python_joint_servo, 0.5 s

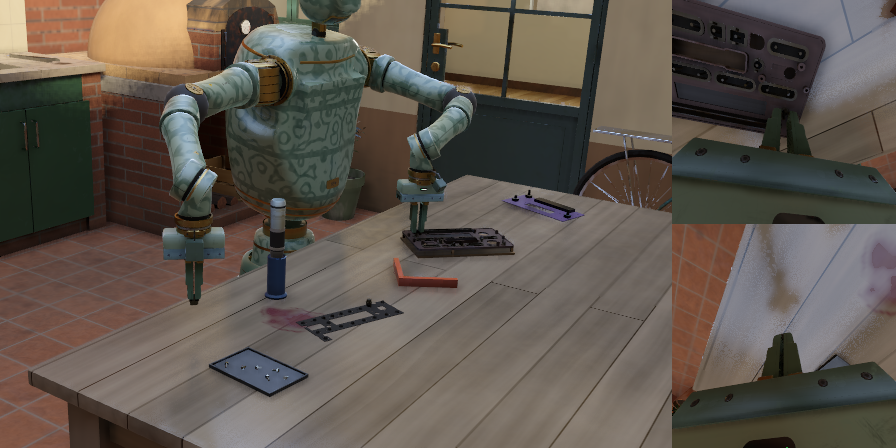R joints 103 85 -122 50 -94 81 -16, 331 -743 79, 0 0 -100, 72 69 0, 2. L joints 88 9 -102 94 -131 93 16, 425 -15 47, 0 1 -100, -70 -72 0, 10. Torso joints 277. Base. Camera 1328 -1839 692, -51 81 -30, 84 54 5
right.servo_j([1.799, 1.480, -2.124, 0.865, -1.632, 1.422, -0.282])
right.gripper.move(0.002)
left.servo_j([1.534, 0.160, -1.774, 1.647, -2.283, 1.629, 0.273])
left.gripper.move(0.010)
torso.move(0.277)
base.move(0.000, 0.000, 0.000)

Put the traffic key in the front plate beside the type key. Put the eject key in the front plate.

right.gripper.move(0.004)
left.servo_j([1.601, 0.172, -1.742, 1.697, -2.243, 1.682, 0.270])
left.gripper.move(0.034)
